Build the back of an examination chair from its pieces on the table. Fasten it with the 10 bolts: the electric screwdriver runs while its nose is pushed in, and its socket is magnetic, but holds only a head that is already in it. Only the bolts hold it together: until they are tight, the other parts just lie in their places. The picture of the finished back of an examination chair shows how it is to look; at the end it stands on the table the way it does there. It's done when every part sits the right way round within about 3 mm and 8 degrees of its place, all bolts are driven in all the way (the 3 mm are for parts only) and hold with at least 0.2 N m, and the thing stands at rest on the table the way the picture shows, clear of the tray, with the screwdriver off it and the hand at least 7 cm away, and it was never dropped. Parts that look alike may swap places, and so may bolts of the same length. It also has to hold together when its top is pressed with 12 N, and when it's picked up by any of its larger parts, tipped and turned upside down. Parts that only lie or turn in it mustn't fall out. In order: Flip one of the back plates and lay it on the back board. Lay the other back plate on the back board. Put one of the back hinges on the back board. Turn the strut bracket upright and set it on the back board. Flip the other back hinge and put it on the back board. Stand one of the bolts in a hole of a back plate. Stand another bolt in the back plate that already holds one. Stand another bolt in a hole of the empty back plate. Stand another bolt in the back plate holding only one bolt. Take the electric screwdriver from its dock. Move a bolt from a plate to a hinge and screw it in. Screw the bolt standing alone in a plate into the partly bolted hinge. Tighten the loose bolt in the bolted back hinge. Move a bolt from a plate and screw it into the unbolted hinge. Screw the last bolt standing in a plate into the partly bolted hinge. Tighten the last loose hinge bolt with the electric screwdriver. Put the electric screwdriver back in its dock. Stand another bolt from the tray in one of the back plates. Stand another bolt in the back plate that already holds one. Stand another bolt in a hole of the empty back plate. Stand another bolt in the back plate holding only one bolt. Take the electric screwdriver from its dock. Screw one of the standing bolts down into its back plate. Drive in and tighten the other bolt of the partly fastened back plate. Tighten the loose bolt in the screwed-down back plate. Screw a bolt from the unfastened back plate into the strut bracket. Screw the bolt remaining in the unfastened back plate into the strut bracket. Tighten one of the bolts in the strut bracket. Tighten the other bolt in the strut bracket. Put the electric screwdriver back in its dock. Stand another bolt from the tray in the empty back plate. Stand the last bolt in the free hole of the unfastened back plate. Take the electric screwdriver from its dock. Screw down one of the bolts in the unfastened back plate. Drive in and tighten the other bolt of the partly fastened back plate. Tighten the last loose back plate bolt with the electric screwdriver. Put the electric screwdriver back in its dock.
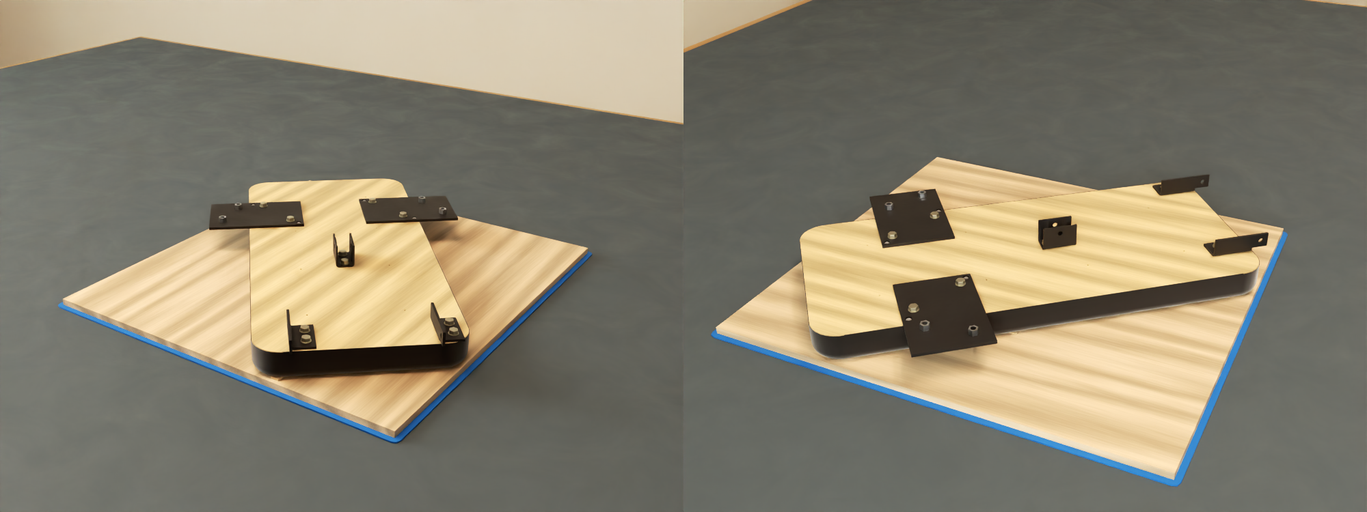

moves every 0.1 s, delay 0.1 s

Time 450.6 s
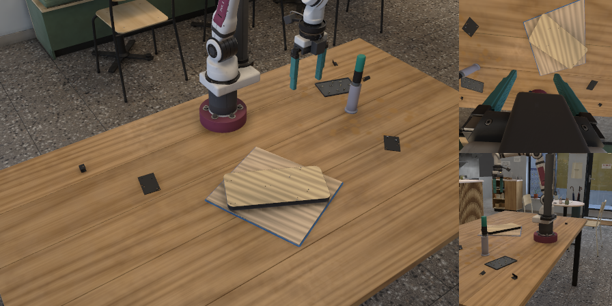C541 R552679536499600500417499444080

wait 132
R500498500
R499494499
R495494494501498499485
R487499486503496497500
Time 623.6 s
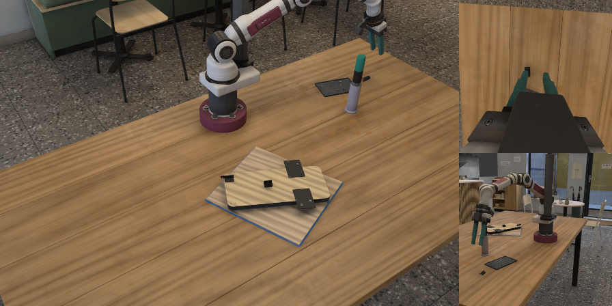C541 R640726661530593519554500416032

R498536512500496498500
R499528506500498499500
R501520503
R502513502
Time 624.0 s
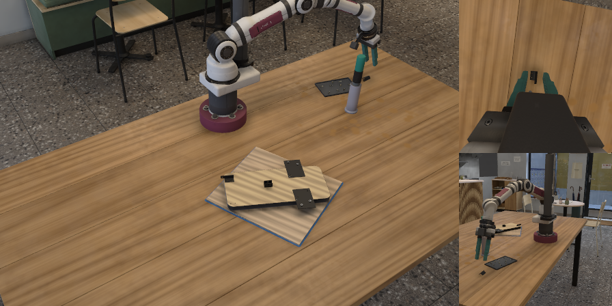C541 R639740667530593521561498420032

hold
hold
R500500500
hold
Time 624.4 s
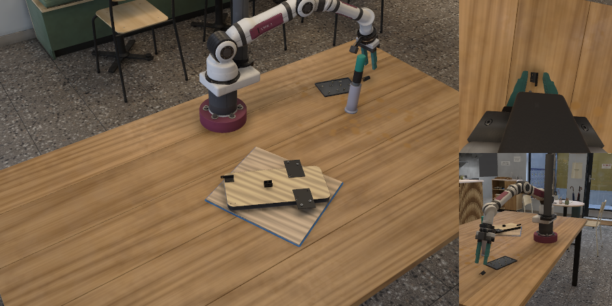C541 R640745668530593521561498421032

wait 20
R499503499
R498506499
R497510499
R496514498
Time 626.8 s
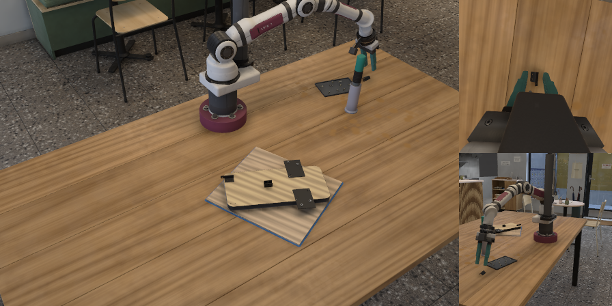C541 R639746667530593521561498421032

R498517498
R499519499
R501517500
R501513501
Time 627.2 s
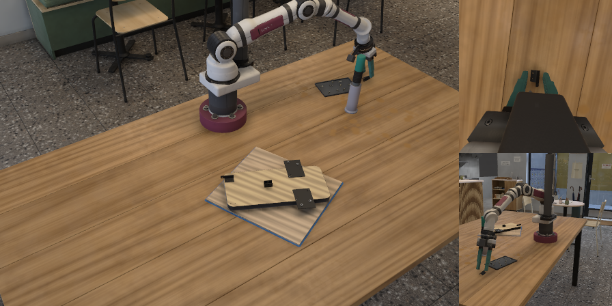C541 R638754667530593521561498421032

R502509502
R502506502
R501504501
R500502500500500500497
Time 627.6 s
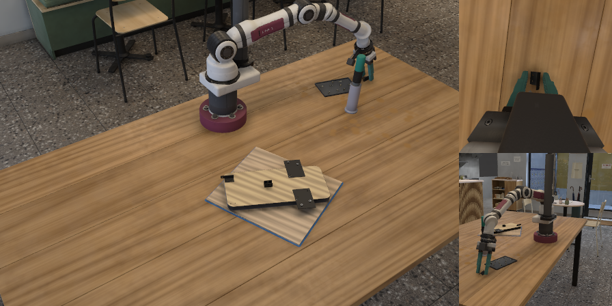C541 R639758667530593521561498421032

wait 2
R500502500500500500508
hold
R501502500500500500497
hold
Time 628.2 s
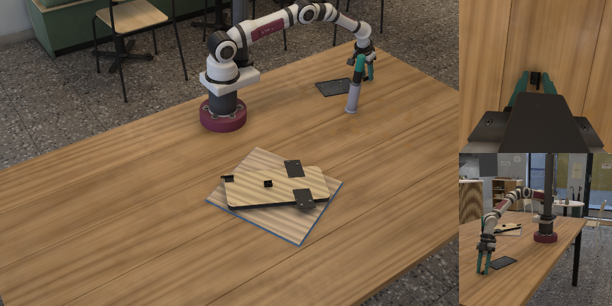C541 R639758667530593521561499421030

hold
R500502501500500500497
hold
R500502500500500500497
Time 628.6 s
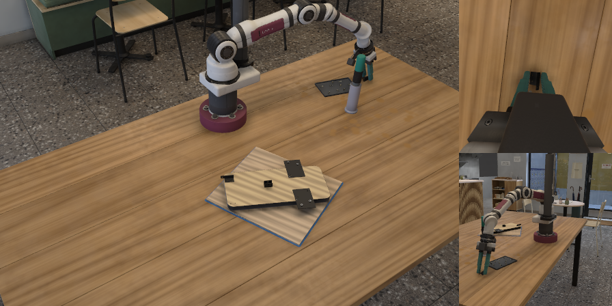C541 R639758667530593521561499421024

hold
R500502500500500499497
hold
R500502500500500500500
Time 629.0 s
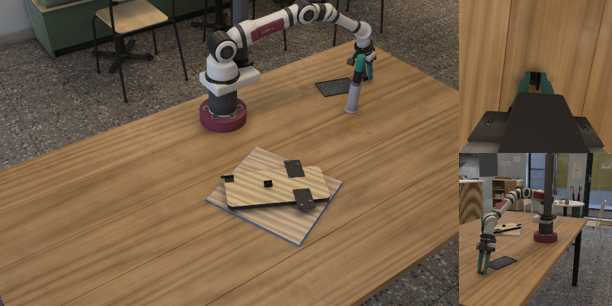C541 R639758668530593521561498421021

hold
hold
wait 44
R499502500500503500500
R499502500500506500500
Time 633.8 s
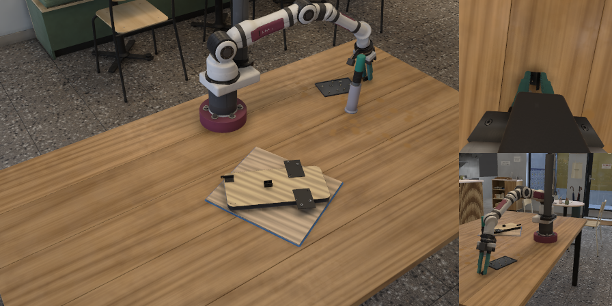C541 R639758668530593521561499421021

R497502501500509500500
R496502501500512500500
R496502502500516500500
R495502503500518501500
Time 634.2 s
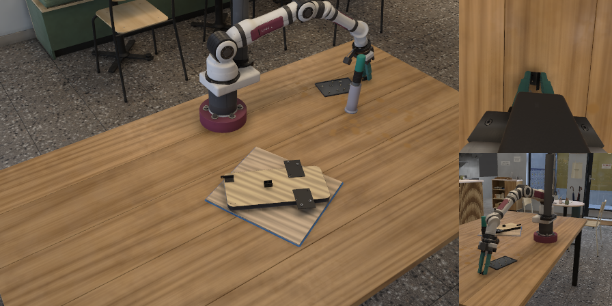C541 R638758668533593517550498413021

R495502503500519501500
R495501503500519500500
R495502503500519500500
R495502502500519500500
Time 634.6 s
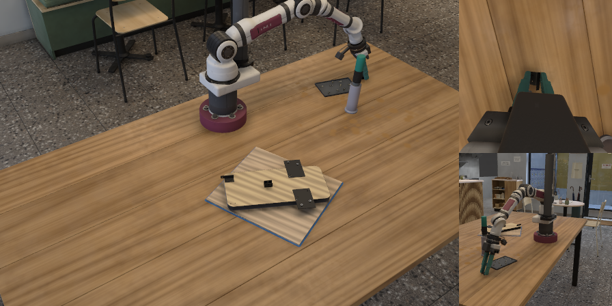C541 R636758669536593509528498404021

R495502502500519500500
R495502503500518501500
R495502502500518501500
R495502502500517500500
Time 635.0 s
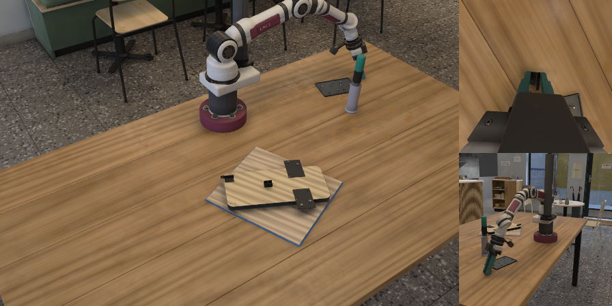C541 R633758670537593497496498400021

R495502502500515500500
R496502501500512500500
R497502500500509500500
R498502500500505501500
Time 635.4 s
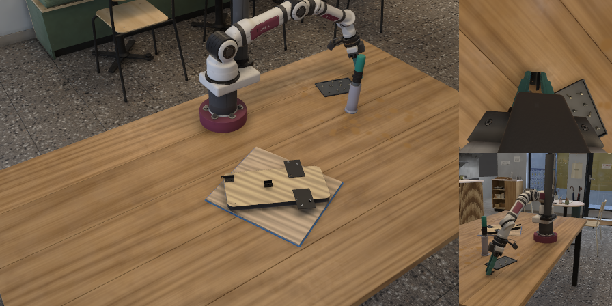C541 R632758671536593489475498403021

R499502500500502501500
hold
hold
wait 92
R499502500500500500511
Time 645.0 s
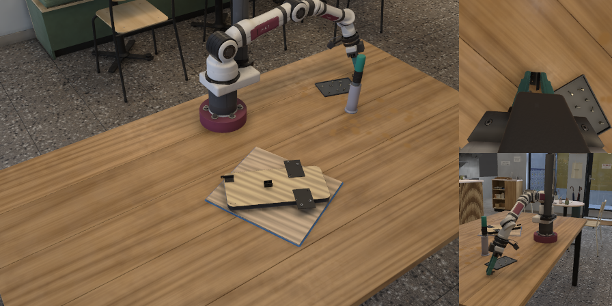C541 R631758671535593487468498405021

hold
hold
R500502501
hold
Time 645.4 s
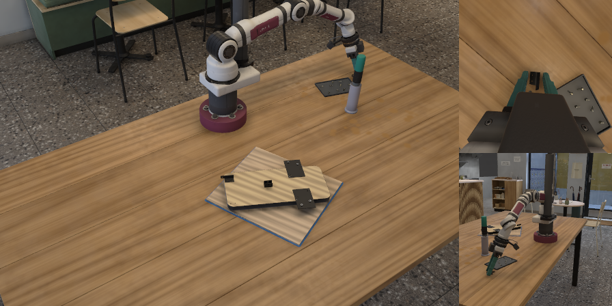C541 R631758671535593486468498405031

hold
R500499501
R500494501
R500483501501498501500
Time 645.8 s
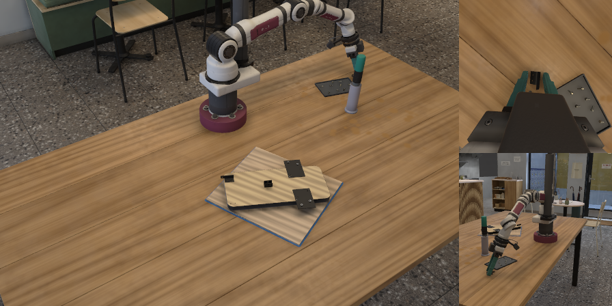C541 R631757672535593486468498405032

R499473500500497502500
R497467498499493503518
R495464497500488505500
R494466497500484507500
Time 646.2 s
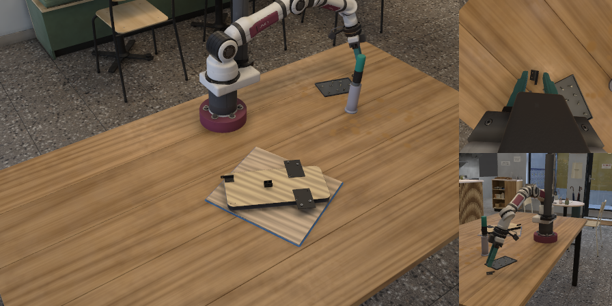C541 R630745671533594489476497403032

R494471497500482507500
R494476497500482507500
R494481499501482506500
R495486500502482505500
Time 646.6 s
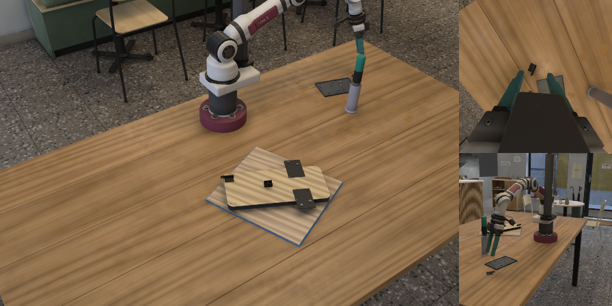C541 R628733670525597497503497400050

R495489499503482504500
R495491499503482503500
R496494500503483502500
R497496501504482502500
